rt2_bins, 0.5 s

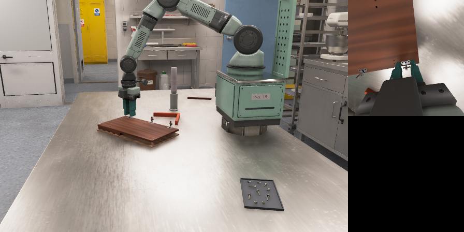R 492 -151 49, 0 -1 -100, 68 -73 1, 26. Camera 513 1210 443, -16 -94 -29, -99 16 0

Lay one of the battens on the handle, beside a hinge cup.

0 128 128 148 128 128 128 185
